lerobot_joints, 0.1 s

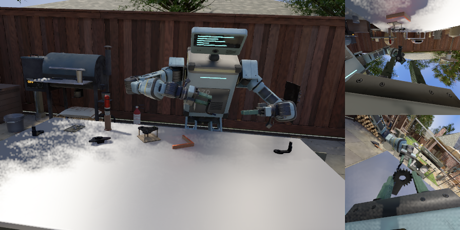R joints 98 56 -74 115 -39 37 -115, 460 -68 260, 0 97 -23, 64 17 75, 49. L joints 59 46 -30 104 128 -62 99, 483 135 207, 0 -99 -12, 97 -3 23, 39. Torso joints 388. Base. Camera 1684 -258 522, -96 0 -28, -1 100 5
{"right_j1.pos": 97.7, "right_j2.pos": 55.9, "right_j3.pos": -73.7, "right_j4.pos": 114.8, "right_j5.pos": -38.9, "right_j6.pos": 36.8, "right_j7.pos": -114.7, "right_grip.pos": 45, "left_j1.pos": 59.3, "left_j2.pos": 45.6, "left_j3.pos": -30.0, "left_j4.pos": 103.8, "left_j5.pos": 127.5, "left_j6.pos": -61.8, "left_j7.pos": 99.5, "left_grip.pos": 35, "t1.pos": 387.9, "forward.pos": 0.0, "left.pos": 0.0, "turn_left.pos": 0.0}

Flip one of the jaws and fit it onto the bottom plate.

{"right_j1.pos": 104.9, "right_j2.pos": 61.5, "right_j3.pos": -78.5, "right_j4.pos": 114.8, "right_j5.pos": -44.9, "right_j6.pos": 45.0, "right_j7.pos": -104.0, "right_grip.pos": 36, "left_j1.pos": 65.8, "left_j2.pos": 52.4, "left_j3.pos": -34.1, "left_j4.pos": 103.7, "left_j5.pos": 122.1, "left_j6.pos": -66.9, "left_j7.pos": 108.5, "left_grip.pos": 39, "t1.pos": 388.0, "forward.pos": -0.1, "left.pos": -0.1, "turn_left.pos": 0.0}
